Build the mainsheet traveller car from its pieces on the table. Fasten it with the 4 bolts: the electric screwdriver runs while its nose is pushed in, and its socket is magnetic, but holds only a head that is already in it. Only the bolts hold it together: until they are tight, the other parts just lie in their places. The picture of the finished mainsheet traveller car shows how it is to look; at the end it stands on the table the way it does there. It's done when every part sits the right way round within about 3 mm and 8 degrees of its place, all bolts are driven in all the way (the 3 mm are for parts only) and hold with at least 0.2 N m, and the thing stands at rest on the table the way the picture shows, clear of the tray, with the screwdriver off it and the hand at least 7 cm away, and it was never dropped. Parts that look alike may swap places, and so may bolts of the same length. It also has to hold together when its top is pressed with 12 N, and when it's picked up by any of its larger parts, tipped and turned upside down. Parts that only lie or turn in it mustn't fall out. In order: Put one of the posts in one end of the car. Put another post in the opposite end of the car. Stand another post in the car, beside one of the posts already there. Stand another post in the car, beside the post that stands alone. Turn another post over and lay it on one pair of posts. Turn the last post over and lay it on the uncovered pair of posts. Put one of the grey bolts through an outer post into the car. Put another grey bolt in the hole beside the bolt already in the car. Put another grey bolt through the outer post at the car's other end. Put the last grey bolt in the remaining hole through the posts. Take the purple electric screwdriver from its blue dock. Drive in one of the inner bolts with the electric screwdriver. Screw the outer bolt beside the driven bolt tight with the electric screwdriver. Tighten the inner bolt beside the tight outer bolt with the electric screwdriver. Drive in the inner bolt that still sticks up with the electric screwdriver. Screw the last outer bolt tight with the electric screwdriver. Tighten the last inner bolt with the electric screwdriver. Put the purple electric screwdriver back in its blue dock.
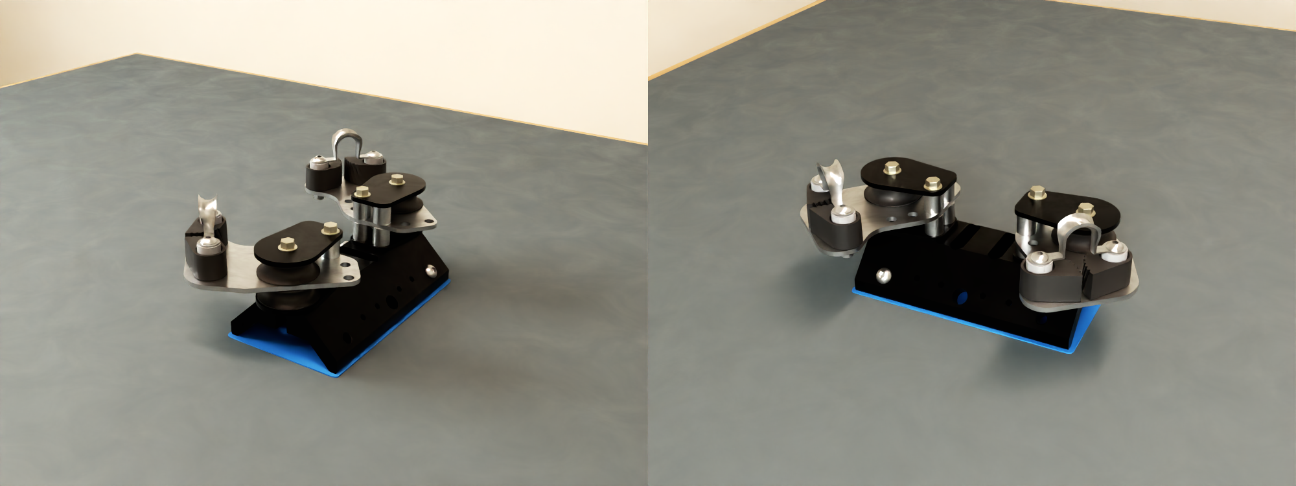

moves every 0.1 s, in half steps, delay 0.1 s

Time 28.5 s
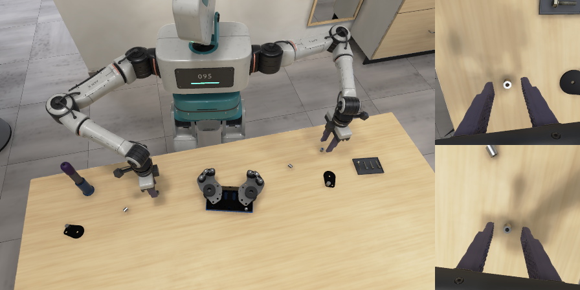C557 R435766370500600500479500598046e371682406 L620766420499600501520501402046e620683494

R504516500
R506524501
R507528504
R505526503
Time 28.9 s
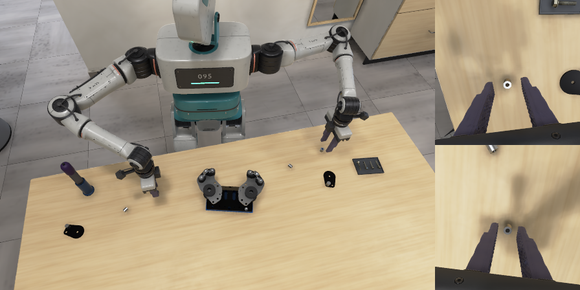C557 R436770370500600500479500598032e372683405 L620766420499600501520501402046e620683494

R502520501
R500514500
R500508500
hold
